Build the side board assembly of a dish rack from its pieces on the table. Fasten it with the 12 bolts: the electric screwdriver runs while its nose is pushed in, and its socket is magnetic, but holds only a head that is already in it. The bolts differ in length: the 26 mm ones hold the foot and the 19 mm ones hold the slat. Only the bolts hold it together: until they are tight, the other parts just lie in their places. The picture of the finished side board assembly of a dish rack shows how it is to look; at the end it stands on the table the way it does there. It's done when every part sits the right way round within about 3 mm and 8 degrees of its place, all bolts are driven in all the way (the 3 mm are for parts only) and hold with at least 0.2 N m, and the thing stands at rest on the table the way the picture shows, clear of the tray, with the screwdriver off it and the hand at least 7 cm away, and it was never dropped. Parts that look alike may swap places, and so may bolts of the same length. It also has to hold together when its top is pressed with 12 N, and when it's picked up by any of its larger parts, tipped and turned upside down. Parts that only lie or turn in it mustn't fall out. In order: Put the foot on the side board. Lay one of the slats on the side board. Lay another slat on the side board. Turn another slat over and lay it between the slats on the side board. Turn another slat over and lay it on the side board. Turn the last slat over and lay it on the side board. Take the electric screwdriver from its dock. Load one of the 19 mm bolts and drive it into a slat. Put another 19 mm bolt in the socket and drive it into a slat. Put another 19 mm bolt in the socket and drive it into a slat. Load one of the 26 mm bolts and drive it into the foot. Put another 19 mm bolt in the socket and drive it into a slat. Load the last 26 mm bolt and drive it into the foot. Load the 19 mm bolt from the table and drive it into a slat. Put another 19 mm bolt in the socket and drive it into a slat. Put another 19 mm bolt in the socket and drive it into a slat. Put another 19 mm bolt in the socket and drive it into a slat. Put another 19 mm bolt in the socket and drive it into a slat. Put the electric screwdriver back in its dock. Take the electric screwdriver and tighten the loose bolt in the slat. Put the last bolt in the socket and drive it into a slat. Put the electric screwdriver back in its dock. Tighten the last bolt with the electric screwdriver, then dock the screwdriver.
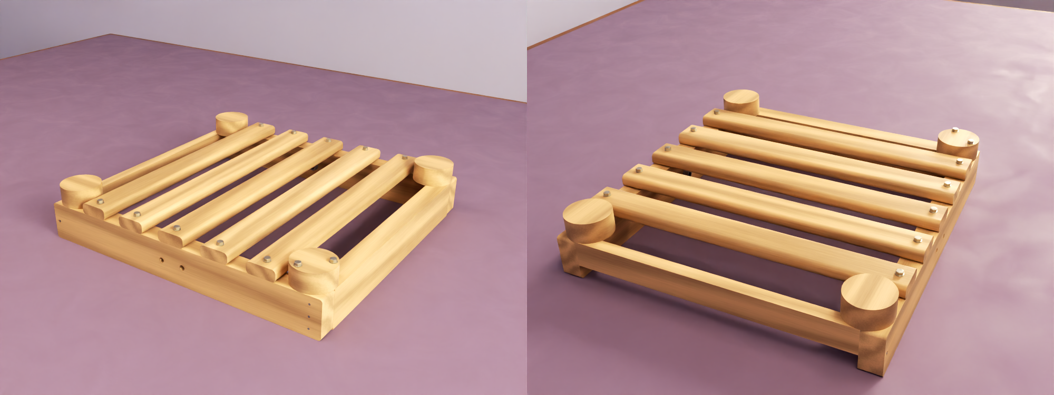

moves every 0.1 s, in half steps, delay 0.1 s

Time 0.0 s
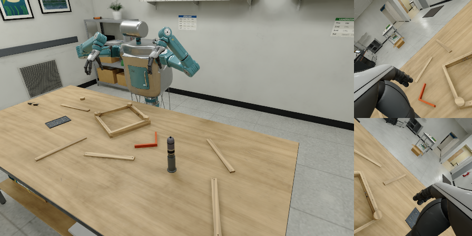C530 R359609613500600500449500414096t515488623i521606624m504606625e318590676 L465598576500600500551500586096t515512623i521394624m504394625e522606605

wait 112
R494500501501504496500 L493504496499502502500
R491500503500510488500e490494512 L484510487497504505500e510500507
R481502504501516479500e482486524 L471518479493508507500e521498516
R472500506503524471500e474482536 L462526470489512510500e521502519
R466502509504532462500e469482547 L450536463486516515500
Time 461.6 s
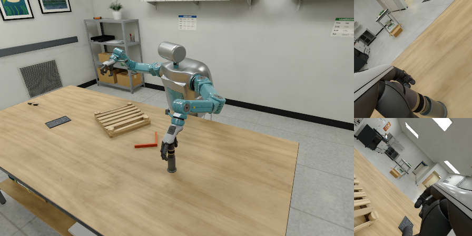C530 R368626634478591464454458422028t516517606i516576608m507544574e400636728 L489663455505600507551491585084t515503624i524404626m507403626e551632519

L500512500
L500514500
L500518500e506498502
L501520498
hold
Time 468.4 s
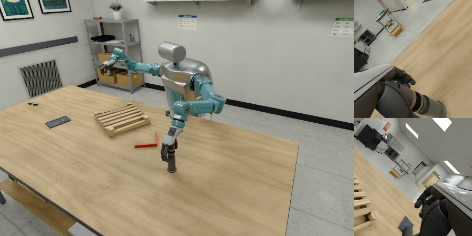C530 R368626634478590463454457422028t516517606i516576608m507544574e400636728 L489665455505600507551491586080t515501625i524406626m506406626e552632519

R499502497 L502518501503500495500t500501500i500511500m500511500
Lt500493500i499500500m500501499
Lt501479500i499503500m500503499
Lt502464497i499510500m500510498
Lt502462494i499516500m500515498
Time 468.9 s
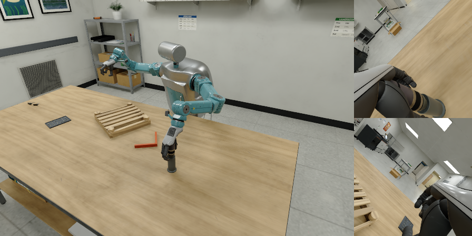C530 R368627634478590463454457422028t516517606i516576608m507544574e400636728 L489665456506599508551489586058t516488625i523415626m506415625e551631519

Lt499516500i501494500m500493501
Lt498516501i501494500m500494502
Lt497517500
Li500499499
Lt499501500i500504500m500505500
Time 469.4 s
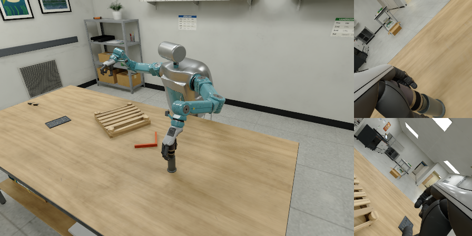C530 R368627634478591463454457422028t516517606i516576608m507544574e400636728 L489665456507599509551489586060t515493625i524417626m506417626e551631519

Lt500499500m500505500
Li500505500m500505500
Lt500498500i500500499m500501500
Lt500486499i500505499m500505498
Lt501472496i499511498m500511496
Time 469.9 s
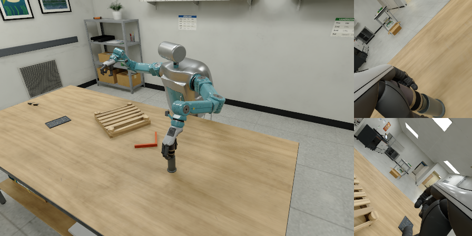C530 R368627634478590463454457422028t516517606i516576608m507544574e400636728 L489665456507599509551489586055t515492624i524421625m506423626e550631519

Lt503460490i498518497m499517494
Lt499507501i500497501m500496502
Lt498509502m500491503
L501516498t498510502i502490502m501490503
Lt499504501i501497500m501496501
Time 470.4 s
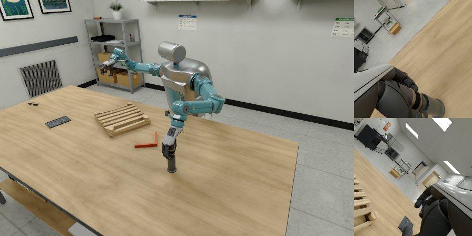C530 R368627634478590463454457422028t516517606i516576608m507544574e400636728 L489665456507599509551489585044t515484624i523425625m506425625e551631519

Lm501500500
Lt499499500m500501500
Li500501500
Lt499497500
Lt499496499
Lt500499499i500504500m500505499
Li500505500m500506500
Lt500501500i500505500m500506500
Li500505500m500505500
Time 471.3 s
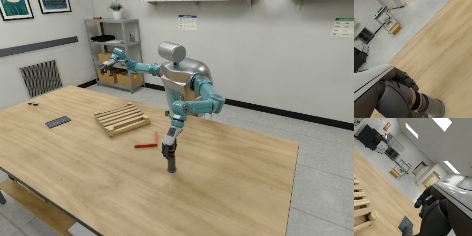C530 R368627634478590463454457422028t516517606i516576608m507544574e400636728 L489665456507599509551489585044t515486624i524427625m507427625e551632519

Li500505500m500506500
Li500505500m500505500
Li500505500m500500499
Lt500495500i500501500m500502499
Lt501479497i498508497m499510496
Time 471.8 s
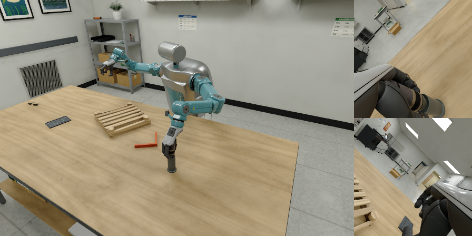C530 R368627634478591463454457422028t516517606i516576608m507544574e400636728 L489665456507599509551489585039t515487624i524434626m507432625e551631519

Lt503465491i497515494m499517493
Lt503463487i497520492m499521490
Lt502469489i498520493
Lm499520491
Li497519493
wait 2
Lt501470489
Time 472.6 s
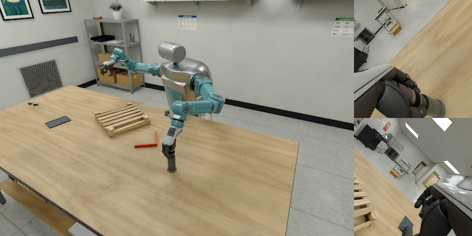C530 R368627634478591463454457422028t516517606i516576608m507544574e400636728 L489665456506599508551490586025t516476623i524436625m506435625e551632519

hold
hold
hold
hold
Lt500470489
hold
hold
hold
hold
hold
hold
hold
hold
hold
Lt500470489
hold
hold
hold
Lt499470489
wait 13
Lt499470489
hold
hold
hold
hold
hold
hold
hold
hold
Lt498470489
hold
hold
hold
hold
hold
hold
hold
hold
hold
hold
hold
Rt500502500i500498500
R494508494501502498500t500505500i500495500 L504512501
R485516490502506494500t501507500i501493500 L504506501
R472530481502514489500t501511500i501489500 L504496501m499519491
R460542476503518485500i501489500 L504484501
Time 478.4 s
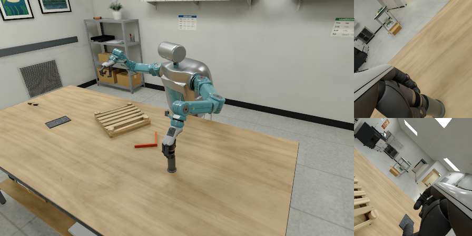C530 R365629633480591465450459423019t517523607i517570608m507544574e399637727 L489665456507599509551489586025t515476623i524436625m506434625e550631519

R451556473504524483500t501506500i501495500 L504466501
R445566471505528482500t501505500i501495500 L503452502
R443574470506530480500t500505500 L500438500
R443578470507530478500t499496499i500497499 L499430502
R445578474507532478500t500499498i501494498m500500498 L496426509500504500500
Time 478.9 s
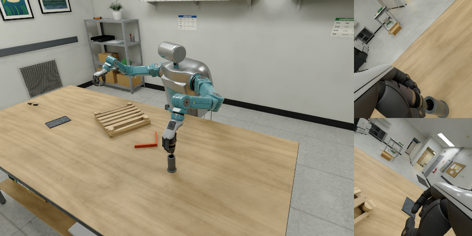C530 R352646625489596472428473436003t518533607i518560608m507544574e394643715 L490654456507599509551488585025t514476623i524437625m506434625e548628519

R449578476508532481500t501503497i501492496m500500497 L491432518500508500500
R450578474509530482500t501506498i501493497m500500497 L485440531500512500500t501470489
R450578474509530482500t501506498m500500497 L476446544502516501500m499520491
R454570475508528484500t500500502i499506503m499500502 L467454555501520503500
R461562479508526488500t500499502 L459464566501526503500t502469489e504490501
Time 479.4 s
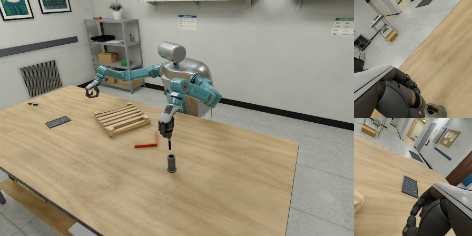C530 R339666619501598481410493458000t518537604i520552604m507544570e391649700 L486638463507599508559489580025t513476623i524438625m505434625e545622519

R471546486507518493500t499499502m500500502e498504463 L454472577501530503500t503469489
R481534492505512496500m500500502 L449482581502534504500e502502501
R491506499500506500500e504490491 L446480589500536507500
R498512499501502498500 L445494588499534504500e489512498
L444490590499536504500
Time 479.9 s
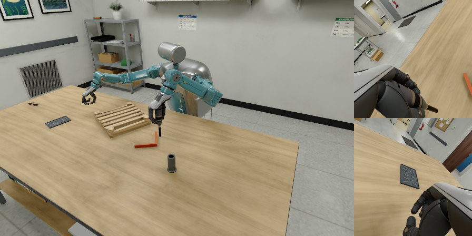C530 R333675616505599485405500469000t517536606i519558608m506544574e390651691 L472633484505600506580492559025t513476623i524438625m505434625e546621519

L449496593501536503500
L449494593499536504500
L449496593499534504500
L450498591499534504500
L450504591501536503500t503469489e473500501
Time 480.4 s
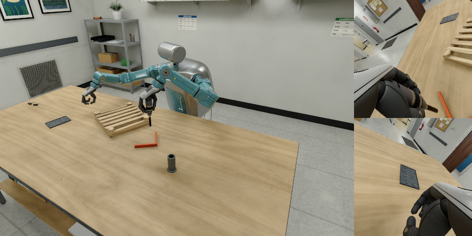C530 R333675616505599485405500469000t517536606i519558608m506544574e390651691 L459631509503600503595496531025t513476623i524438625m505435625e540622519

L453506591501536503500
L453504591499534504500
L454506585498532503500
L458506575499530502500
L465504561499524502500
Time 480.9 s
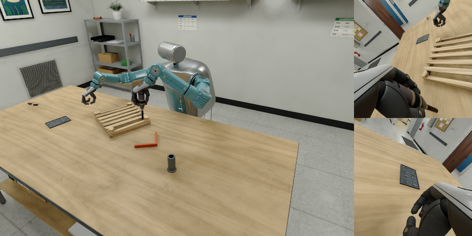C530 R333675616505599485405500469000t517536606i519558608m506544574e390651691 L446633532501600501600499500025t513476623i524438625m505435625e530623520

R500500500 L471504548499520502500
L479502536499514502500
L486502525501510503500t504469489
L494500513i497517492
hold
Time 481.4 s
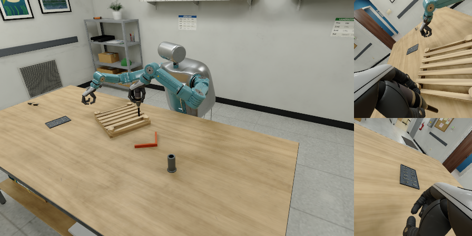C530 R333675616505599485405500469000t517536606i519558608m506544574e391651691 L440635542500600500599500486025t514476623i524438625m505435625e523624521

L500498500
Lm501519491
hold
hold
hold
hold
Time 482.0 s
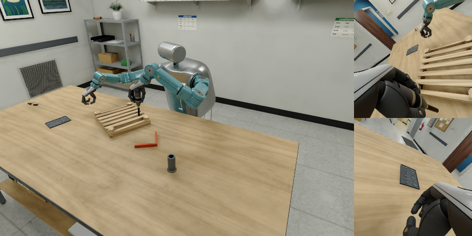C530 R333675616505599485405500469000t517536606i519558608m506544574e391651691 L440635542499600500599501486025t514476623i524438624m507435625e522624521

hold
B500496502
B501489506
B502481511
Lt504469489 B503474515
B504466519
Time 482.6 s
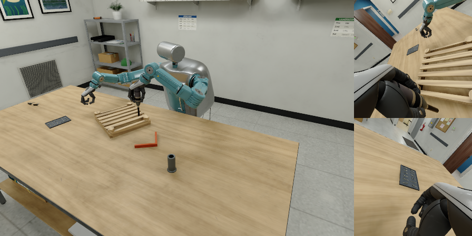C530 R331675616505599485405500468000t517536606i519558608m506544574e387651691 L439635544499600500599501487025t514476623i524438624m507435625e522624524

B504459523
L499498502498500499500 B505453527
B506448531
B507443533
B507439535
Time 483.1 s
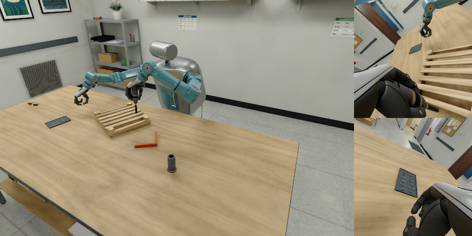C530 R319675613506599486409500459000t517536606i519558608m506544574e367651694 L433635552500600500600500497025t515476623i524438624m507435625e518624540

B508436537
B508434539
L498498499 B508433539
B509432539
B509432539
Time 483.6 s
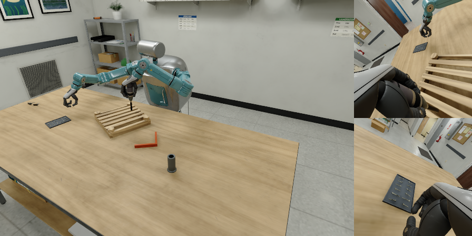C530 R301675608508599487416500446000t517536606i519558608m506544574e337651694 L423635563500600500599500512025t515476623i524438624m507435625e508624564

B508434539
Lt504468489 B508436537
B507439535
B507444533
B506449530
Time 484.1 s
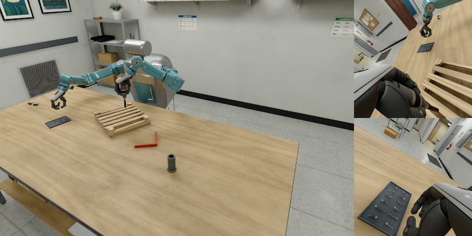C530 R284675599510599488425500434000t517536606i519558608m506544574e307651690 L411635573500600499597500526025t515476623i524438624m507435625e495624587

B505454527
B504460523
B503467519
B503475515
B502482510
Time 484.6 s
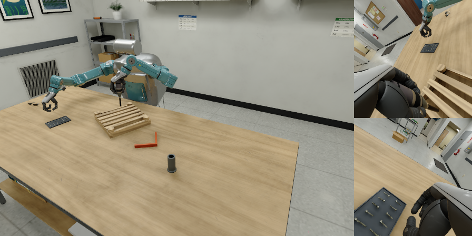C530 R273675592511599489432500427000t517536606i519558608m506544574e287651685 L402635579500600499593500535025t515476623i524438624m507435625e485624600

B501490506
hold
hold
Li496517493
Lt504468488
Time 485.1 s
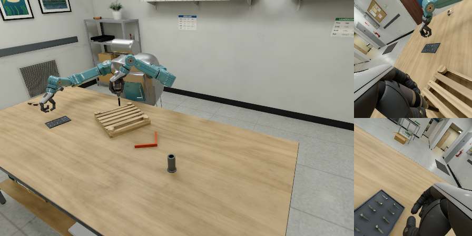C530 R272675590511599489433500425000t517536606i519558608m506544574e283651683 L401635580500600500593500537025t515476623i524438624m507435625e483624603

hold
hold
hold
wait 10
Li498517493
hold
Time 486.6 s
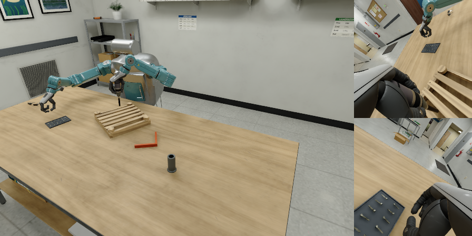C530 R272675590512599489433500426000t517536606i519558608m506544574e283651683 L401635580500600500593500537025t515476623i523437624m507435625e483624603

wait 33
Li497516494
hold
hold
hold
hold
hold
hold
hold
hold
Lm498520490
hold
hold
hold
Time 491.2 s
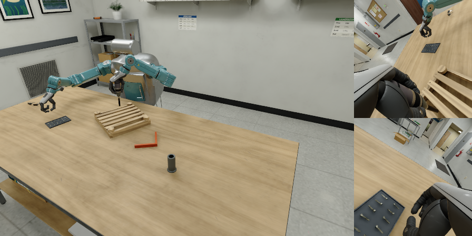C530 R272675590512599489433500426000t517536606i519558608m506544574e283651683 L401635580500600500593500537025t515476623i523437624m506435625e483624603

hold
hold
hold
hold
hold
hold
hold
hold
hold
hold
hold
hold
hold
hold
Lt503469489
hold
hold
hold
hold
Li498516494
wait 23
Lt503469489
hold
hold
hold
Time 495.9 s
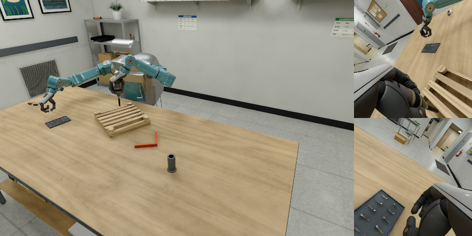C530 R272675590512599489433500426000t517536606i519558608m506544574e283651683 L401635580500600500593500537025t515476623i523437624m506435625e483624603

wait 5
R501500498500498500500
R505500496500492500500
R510502492498482499500
R515502488497470498500
R522504485498460496500
R526506481496452495500
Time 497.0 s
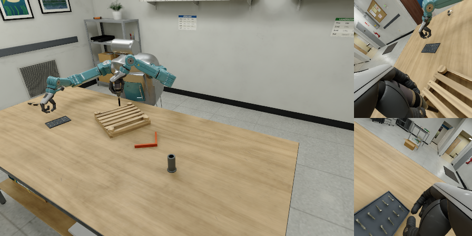C530 R274676588514599490447499415000t517536606i519558608m506544574e284651683 L401635580500600500593500537025t515476623i523437624m506435625e483624603

R529508478493446496500
R528512480493446496500
R524516482493450496500
R521520483493454496500
R515526484495464497500
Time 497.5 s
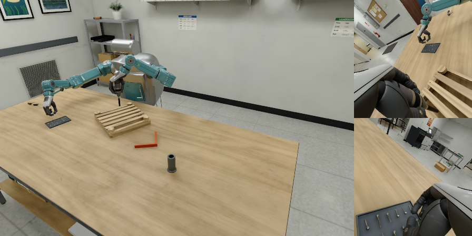C530 R281679583522597494490496401000t517536606i519558608m506544574e287652678 L401635580500600500593500537025t515476623i523437624m506435625e483624603

R510530488497476498500 Lt502469489
R506528494498486499500
R503522499
R499514502
hold
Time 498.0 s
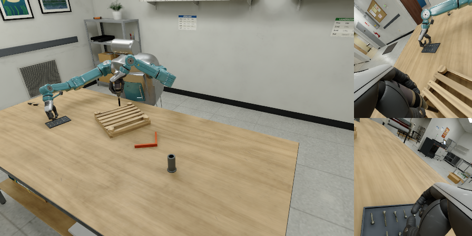C530 R284686581524597496507494400000t517536606i519558608m506544574e291653673 L401635580500600499593500537025t514476623i523438624m506435625e483624603

hold
hold
hold
hold
Lt503469489
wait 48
R506502502500502500500
R514506500503502499500
R521512501503504499500
R525516502503504499500
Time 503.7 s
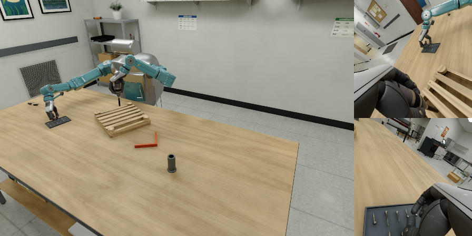C530 R285686581524597496506495400000t517536606i519558608m506544574e291654674 L401635580500600500593500537025t514476623i523438624m506435625e483624603

R519518503504504501500
R513516502504504501500
R507516500
R503516499
R500514500
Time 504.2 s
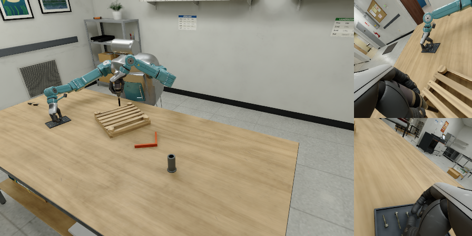C530 R289691581524597499502498400000t517536606i519558608m506544574e291657675 L401635580500600500593500537025t514476623i523438624m506435625e483624603

R499514502
R499510502 Lt504469488
hold
R500506500t500499501
hold
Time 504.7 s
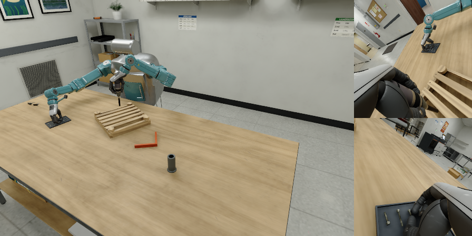C530 R289693582524597498502498400000t517536605i519558608m506544574e291658675 L401635580500600499593500537025t515476623i523437624m506435625e483624603

Lt503469489
hold
Rt500499502
hold
hold
